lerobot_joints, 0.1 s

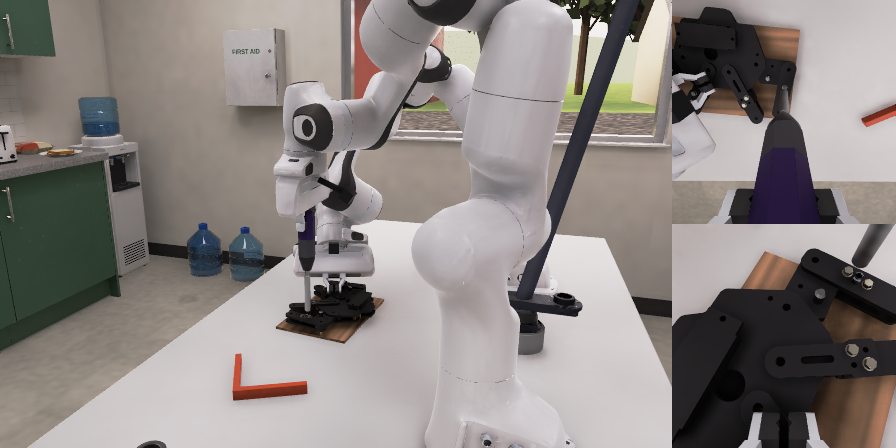R joints -22 39 53 139 44 17 51, 430 -38 56, -23 63 -74, 94 34 0, 5. L joints 24 -9 10 141 1 47 34, 443 95 256, 2 0 -100, 0 100 0, 34. Camera 17 1080 545, 33 -91 -26, -94 -34 -1
{"right_j1.pos": -21.7, "right_j2.pos": 39.1, "right_j3.pos": 53.0, "right_j4.pos": 138.7, "right_j5.pos": 44.2, "right_j6.pos": 16.8, "right_j7.pos": 50.7, "right_grip.pos": 7, "left_j1.pos": 24.4, "left_j2.pos": -8.7, "left_j3.pos": 10.4, "left_j4.pos": 140.9, "left_j5.pos": 1.5, "left_j6.pos": 46.6, "left_j7.pos": 33.7, "left_grip.pos": 42}

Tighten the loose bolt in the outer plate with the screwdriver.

{"right_j1.pos": -21.4, "right_j2.pos": 39.6, "right_j3.pos": 52.8, "right_j4.pos": 138.6, "right_j5.pos": 44.2, "right_j6.pos": 16.6, "right_j7.pos": 50.6, "right_grip.pos": 10, "left_j1.pos": 24.5, "left_j2.pos": -8.8, "left_j3.pos": 10.5, "left_j4.pos": 141.5, "left_j5.pos": 1.6, "left_j6.pos": 46.2, "left_j7.pos": 33.8, "left_grip.pos": 30}
